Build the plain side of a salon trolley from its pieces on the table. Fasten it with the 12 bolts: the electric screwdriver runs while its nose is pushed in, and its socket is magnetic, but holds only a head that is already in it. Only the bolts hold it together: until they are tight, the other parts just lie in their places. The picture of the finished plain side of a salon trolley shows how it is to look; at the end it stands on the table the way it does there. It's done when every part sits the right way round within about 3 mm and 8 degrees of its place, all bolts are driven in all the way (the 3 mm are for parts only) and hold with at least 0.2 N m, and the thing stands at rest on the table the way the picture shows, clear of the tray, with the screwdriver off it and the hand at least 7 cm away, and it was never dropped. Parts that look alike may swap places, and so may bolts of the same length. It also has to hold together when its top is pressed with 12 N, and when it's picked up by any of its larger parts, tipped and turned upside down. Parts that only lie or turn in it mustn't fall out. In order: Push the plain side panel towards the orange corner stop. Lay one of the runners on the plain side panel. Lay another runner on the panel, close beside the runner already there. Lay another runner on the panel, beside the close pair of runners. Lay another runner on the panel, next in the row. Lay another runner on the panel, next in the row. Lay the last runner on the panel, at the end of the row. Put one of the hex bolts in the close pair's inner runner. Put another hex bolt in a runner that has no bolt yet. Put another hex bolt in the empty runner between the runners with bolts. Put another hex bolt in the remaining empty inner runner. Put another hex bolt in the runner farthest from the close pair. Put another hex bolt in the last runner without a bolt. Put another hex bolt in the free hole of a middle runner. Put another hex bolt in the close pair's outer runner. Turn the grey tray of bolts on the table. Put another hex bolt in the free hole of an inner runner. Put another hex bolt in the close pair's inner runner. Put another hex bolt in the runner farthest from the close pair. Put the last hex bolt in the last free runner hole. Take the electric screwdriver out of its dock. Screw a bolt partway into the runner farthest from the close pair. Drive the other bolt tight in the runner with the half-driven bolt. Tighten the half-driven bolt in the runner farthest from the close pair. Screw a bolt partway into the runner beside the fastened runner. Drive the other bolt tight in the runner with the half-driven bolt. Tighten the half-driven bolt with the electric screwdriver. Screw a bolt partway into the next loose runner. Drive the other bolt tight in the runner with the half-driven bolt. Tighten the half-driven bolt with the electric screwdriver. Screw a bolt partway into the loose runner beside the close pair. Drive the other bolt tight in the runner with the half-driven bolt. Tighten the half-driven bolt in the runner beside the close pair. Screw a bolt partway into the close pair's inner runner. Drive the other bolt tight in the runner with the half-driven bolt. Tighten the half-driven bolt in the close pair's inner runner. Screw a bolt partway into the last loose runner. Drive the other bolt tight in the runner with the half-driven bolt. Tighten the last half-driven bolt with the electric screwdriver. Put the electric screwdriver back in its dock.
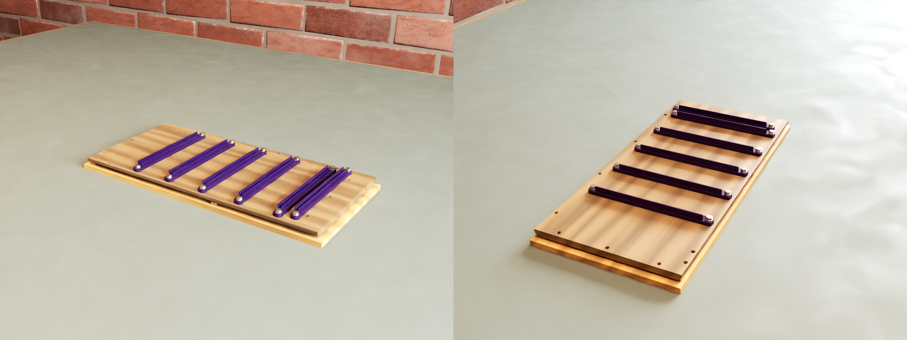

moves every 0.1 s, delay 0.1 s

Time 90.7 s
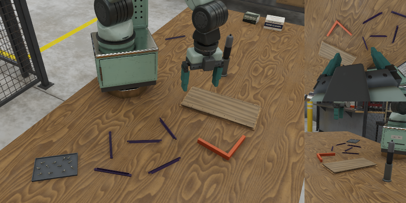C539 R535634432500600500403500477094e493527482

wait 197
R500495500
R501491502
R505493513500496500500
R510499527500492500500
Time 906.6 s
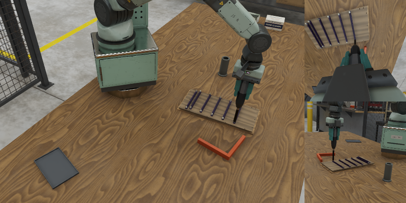C539 R581661454500600500588500453031e515555464

hold
hold
hold
hold
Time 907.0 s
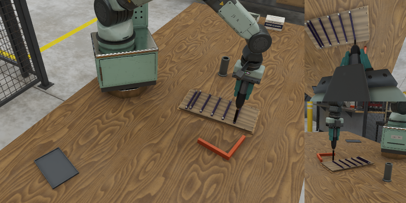C539 R581661454499600500588500453031e516555464

hold
hold
hold
hold
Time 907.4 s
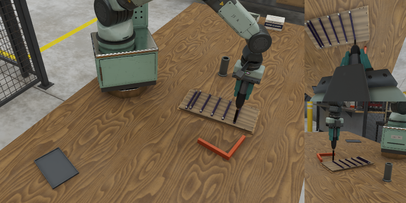C539 R581661454499600500588500453031e516555464

hold
hold
hold
hold
hold
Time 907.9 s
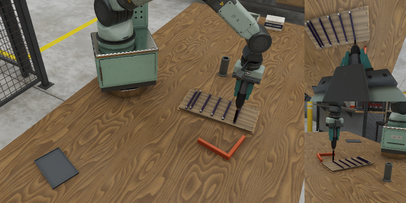C539 R581661454499600500588500453031e516555464

R500501500
R500500500
hold
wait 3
Re502499503
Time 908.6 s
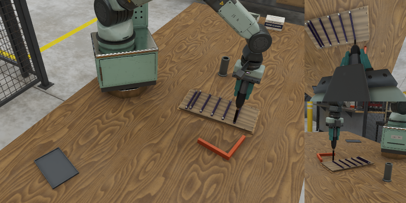C539 R581661454499600500588500453031e515555464

hold
hold
hold
R500500500
hold
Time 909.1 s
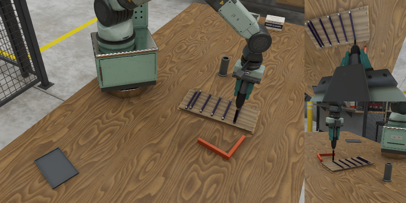C539 R581661454499600500588500453031e516554465

hold
R500500499
R501500500
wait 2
R500500501
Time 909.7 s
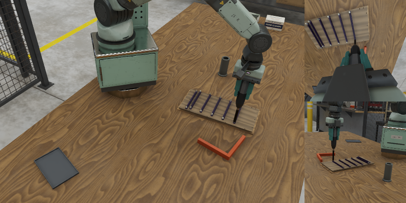C539 R581661454499600500588501453031e516555465

hold
hold
R499500500
hold
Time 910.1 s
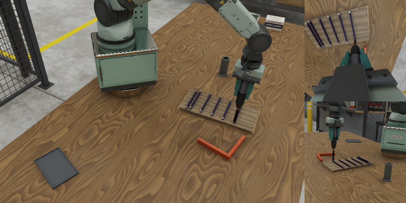C539 R581661454499600499588500453031e516554466

hold
hold
R500500499
hold
hold
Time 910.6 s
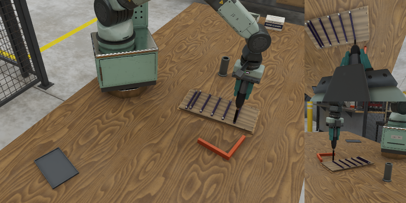C539 R581661454500600500588500453031e516554465

R500500500
hold
hold
hold
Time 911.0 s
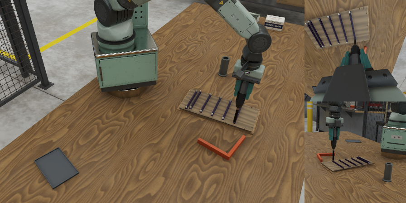C539 R581661454500600500588500453031e516554465

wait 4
R500501500
R500502500
R500503500
R500503500
R500503500
hold
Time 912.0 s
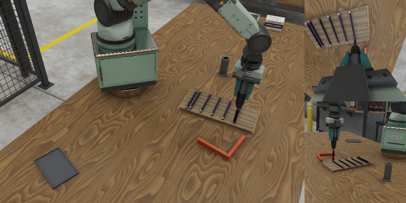C539 R581661454500600500588500453031e516555465

hold
hold
hold
hold
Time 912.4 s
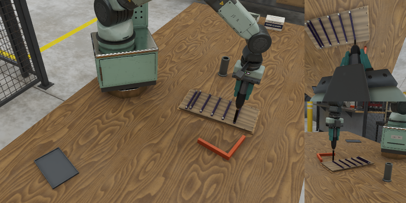C539 R581661454500600500588500453031e516555465

hold
hold
hold
hold
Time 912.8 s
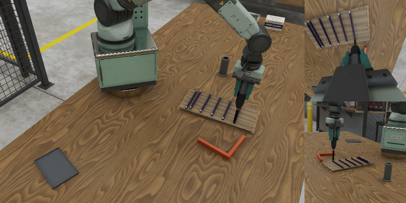C539 R581661454500600500588500453031e516555465

hold
hold
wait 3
R500500500
R500499500
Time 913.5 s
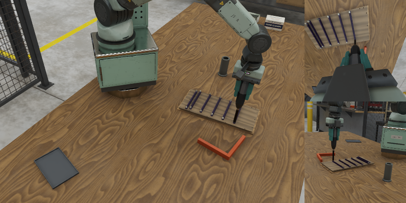C539 R581661454500600500588500453031e516555465

hold
hold
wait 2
Re503498504
hold
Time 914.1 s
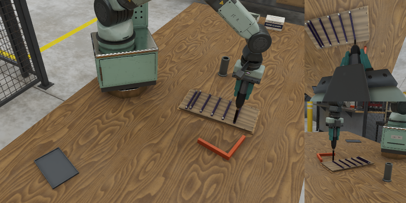C539 R581661454500600500588500453031e516554465

hold
R499501501499500499500
R497501502498500497500
R493501504497500494500
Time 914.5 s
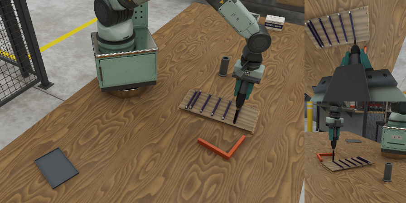C539 R580661454500600499588500453031e516553467

R487502506495500489500
R482503509492500485500
R481504510491500484500
R482505510492500485500
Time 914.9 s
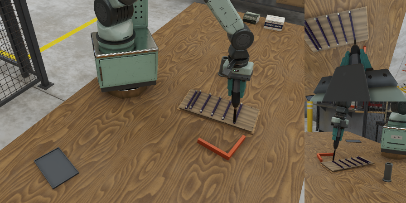C539 R574662457519597489586478454031e511541476

R485506509493500487500
R488505508495500490500
R495503505497500496500
R499500502
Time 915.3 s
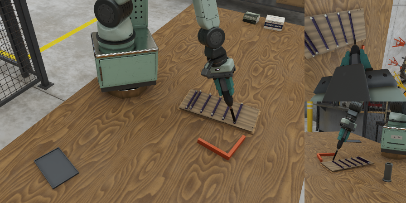C539 R568664460538590480580457458030e520537498

R500497500
R501494499501500501500
R505492498502500504500
R508491497504500507500
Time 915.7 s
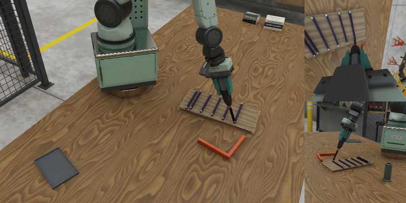C539 R568662461536591480581459457030e516536492

R511491498504500507500
R514494505504500507500
R522496519506499509500
R527495529507499510500
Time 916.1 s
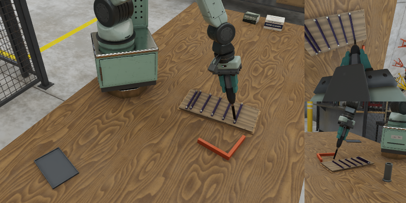C539 R573660462524596486585472455030e511540477

R529496533506500510500
R529497535505500510500
R530498534506500511500
R528498529507499510500
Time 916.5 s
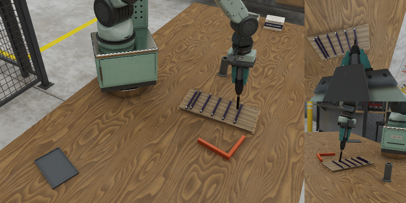C539 R586658476508600495588491453030e520549477

R520499517506499509500
R513500508504500507500
R506500502
hold
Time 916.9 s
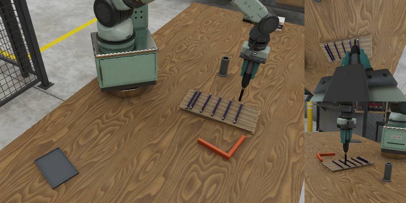C539 R594658482497600503588504454030e527556477

hold
hold
Re503496510
Re503496510
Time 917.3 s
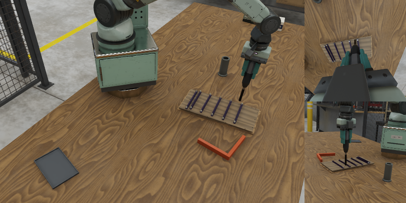C539 R594658482496600503588505453030e527556477

hold
hold
hold
hold
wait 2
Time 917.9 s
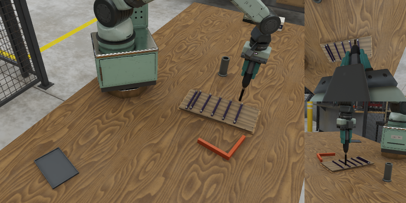C539 R594658482497600503588504453030e528555479

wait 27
R501499500
hold
R501500499
hold
R501500499
R501500499499500500500
R501500499
